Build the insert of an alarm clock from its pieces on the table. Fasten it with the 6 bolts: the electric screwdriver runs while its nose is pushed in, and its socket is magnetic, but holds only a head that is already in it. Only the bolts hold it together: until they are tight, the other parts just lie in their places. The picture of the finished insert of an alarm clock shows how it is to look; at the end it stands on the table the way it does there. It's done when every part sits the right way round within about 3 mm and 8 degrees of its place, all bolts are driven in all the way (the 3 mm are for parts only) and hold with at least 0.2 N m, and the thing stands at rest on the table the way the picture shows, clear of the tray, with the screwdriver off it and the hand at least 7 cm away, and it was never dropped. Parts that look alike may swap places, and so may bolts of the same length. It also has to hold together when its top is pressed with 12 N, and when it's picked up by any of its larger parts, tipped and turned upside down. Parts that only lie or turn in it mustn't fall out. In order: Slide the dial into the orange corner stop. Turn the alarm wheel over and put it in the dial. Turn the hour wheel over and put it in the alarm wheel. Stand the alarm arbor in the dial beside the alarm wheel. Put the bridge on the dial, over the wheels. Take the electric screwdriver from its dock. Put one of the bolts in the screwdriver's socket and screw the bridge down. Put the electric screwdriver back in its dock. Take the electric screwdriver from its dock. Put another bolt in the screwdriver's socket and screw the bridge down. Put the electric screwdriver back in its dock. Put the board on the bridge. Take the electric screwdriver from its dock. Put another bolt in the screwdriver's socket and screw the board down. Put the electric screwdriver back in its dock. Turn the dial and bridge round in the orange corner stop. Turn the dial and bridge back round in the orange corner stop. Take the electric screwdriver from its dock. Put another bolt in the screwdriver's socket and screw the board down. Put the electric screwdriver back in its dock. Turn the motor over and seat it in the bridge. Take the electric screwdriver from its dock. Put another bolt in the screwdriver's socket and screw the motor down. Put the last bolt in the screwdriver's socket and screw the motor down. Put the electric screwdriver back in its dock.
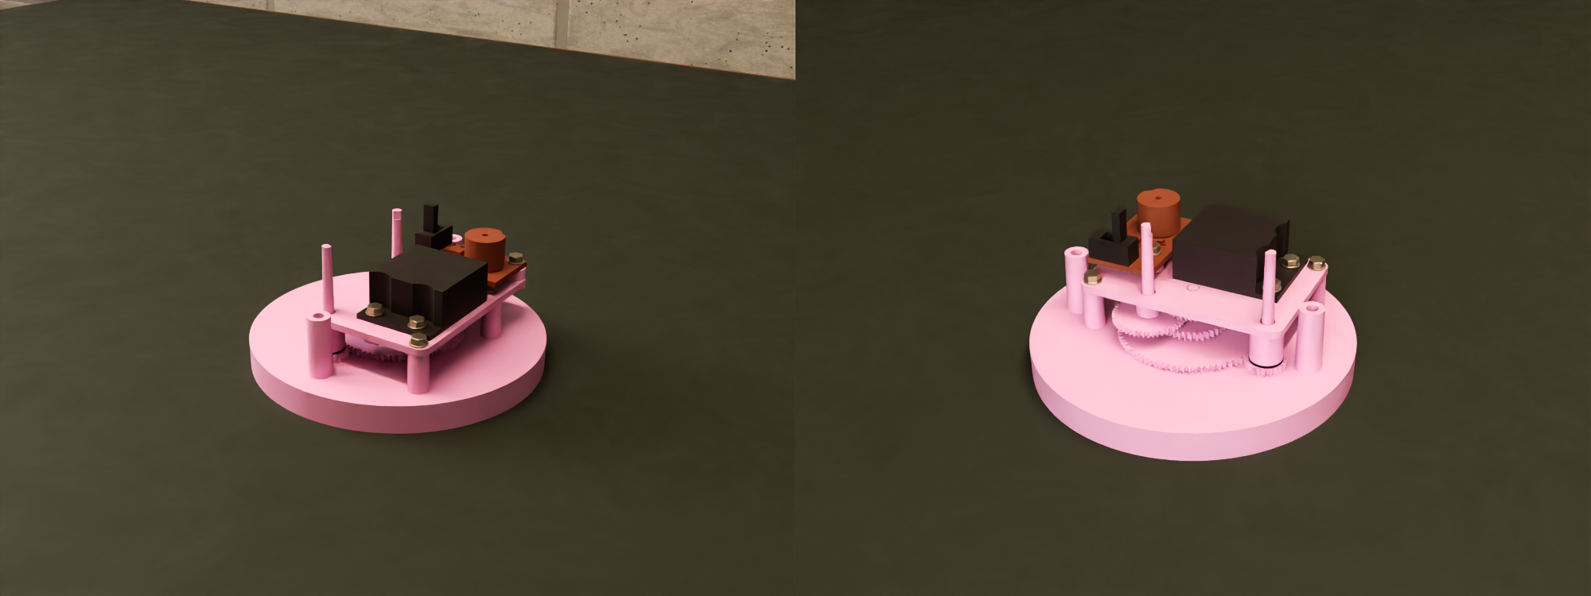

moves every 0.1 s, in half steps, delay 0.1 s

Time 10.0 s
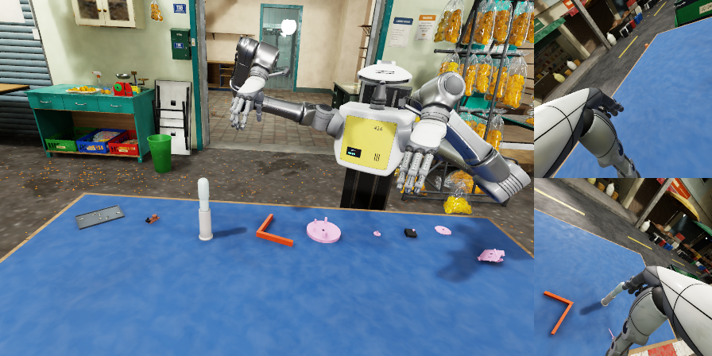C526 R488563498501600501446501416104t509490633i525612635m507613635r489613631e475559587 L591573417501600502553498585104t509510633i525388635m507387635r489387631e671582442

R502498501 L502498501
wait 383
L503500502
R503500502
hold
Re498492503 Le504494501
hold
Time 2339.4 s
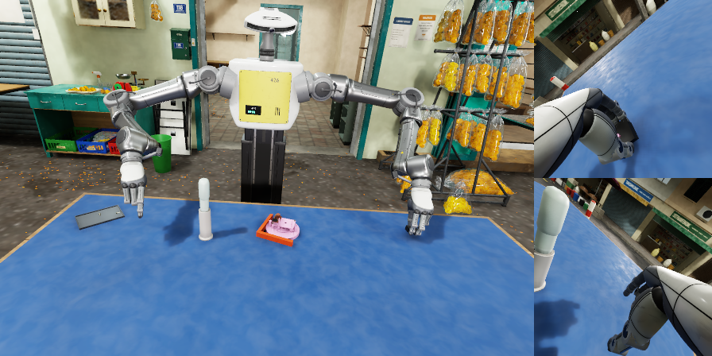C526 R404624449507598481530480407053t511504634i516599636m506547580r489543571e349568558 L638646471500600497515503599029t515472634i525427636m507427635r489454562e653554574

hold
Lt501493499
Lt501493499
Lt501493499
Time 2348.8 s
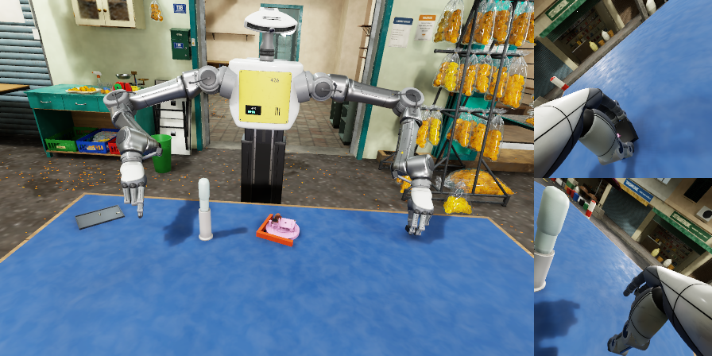C526 R404624449507598481530480407053t511504634i516599636m506547580r489543571e349568558 L638646471500600497515503599029t515472634i526427635m507427635r489454562e653554574

Lt502493499
Lt502493499
Lt502493499
Lt502493499
Lt502493499
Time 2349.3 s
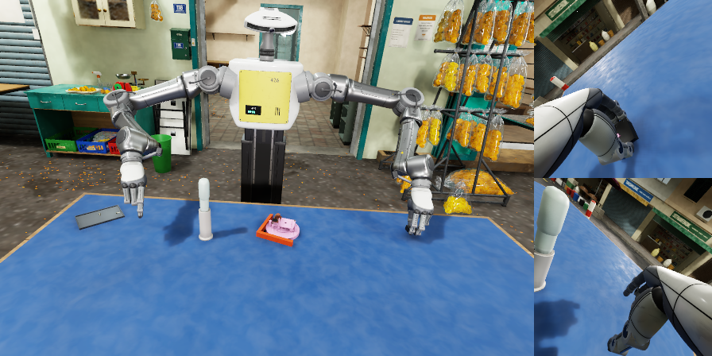C526 R404624449507598481530480407053t511504634i516599636m506547580r489543571e349568558 L638646471500600497515503599029t515472634i526427635m507427635r489454562e653554574

Lt502493499
Lt502493499
Lt502493498
Lt502493498
hold
Lt502493499
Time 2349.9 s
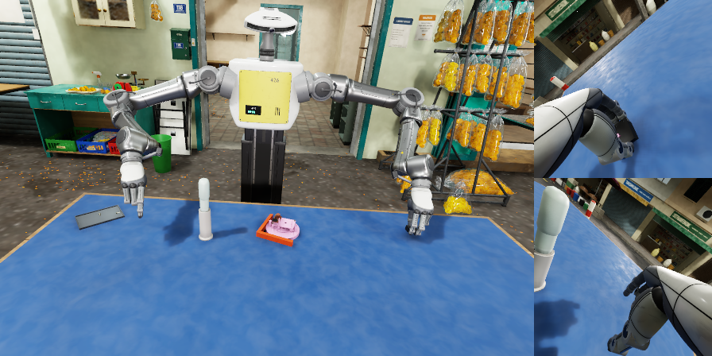C526 R404624449507598481530480407053t511504634i516599636m506547580r489543571e349568558 L638646471500600497515503599029t515472634i526427635m507427635r489454562e653554574

Lt502493499
Lt502493499
Lt502493499
Lt502493499
Lt502493499
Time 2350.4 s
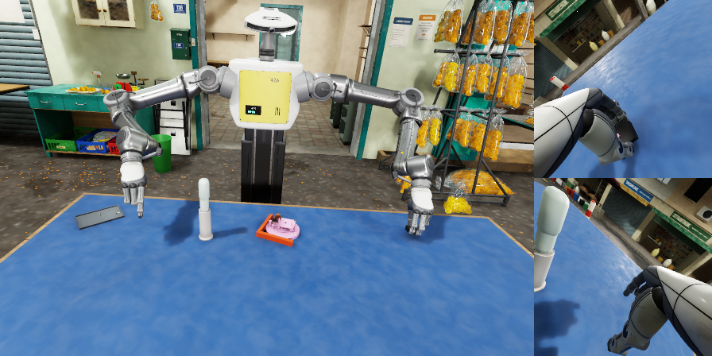C526 R404624449507598481530480407053t511504634i516599636m506547580r489543571e349568558 L638646471500600497515503599029t515472634i526427635m507427635r489454562e653554574

Lt502493499
Lt502493499
Lt502493498
Lt502493498i499503499
Lt502493498
Lt502493499
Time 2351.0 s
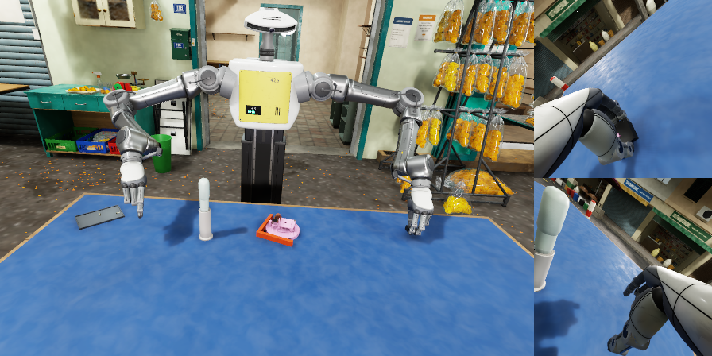C526 R404624449507598481530480407053t511504634i516599636m506547580r489543571e349568558 L638646471500600497515503599029t515472634i526427635m507427635r489454562e653554574

Lt502493499
Lt502493499
Lt502493499
Lt502493499
Lt502493499
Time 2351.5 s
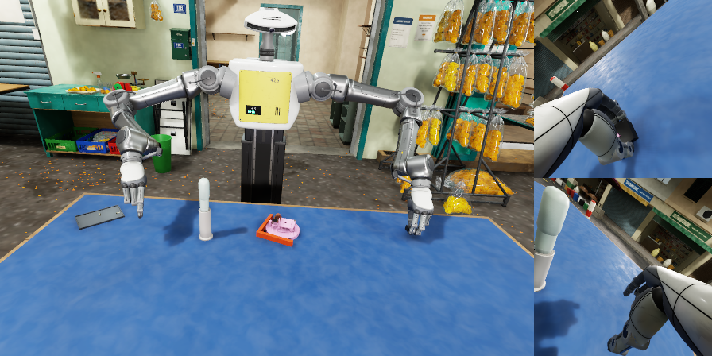C526 R404624449507598481530480407053t511504634i516599636m506547580r489543571e349568558 L638646471500600497515503599029t515472634i525427635m507427635r489454562e653554574

Lt502493499
Lt502493499
Lt502493499
Lt502493499
Lt502493499
Lt502493499
Lt502493499
Lt502493499
Lt502493498
Lt502493498
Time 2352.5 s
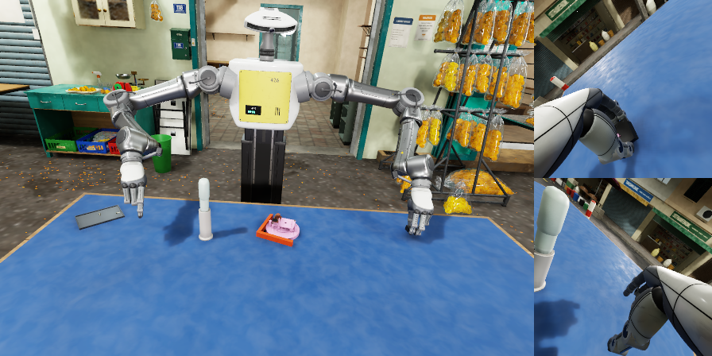C526 R404624449507598481530480407053t511504634i516599636m506547580r489543571e349568558 L638646471500600497515503599029t515472634i525427635m507427635r489454562e653554574

Lt502493498
Lt502493499
Lt502493499
Lt502493499
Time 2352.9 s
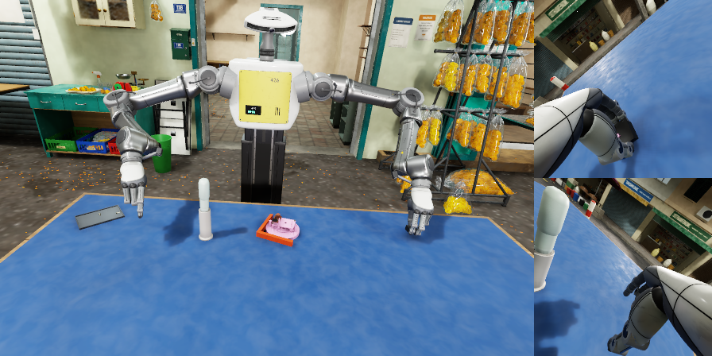C526 R404624449507598481530480407053t511504634i516599636m506547580r489543571e349568558 L638646471500600497515503599029t515472634i525427635m507427635r489454562e653554574

Lt502493499
Lt502493499
Lt502493499
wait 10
Li500502500
hold
hold
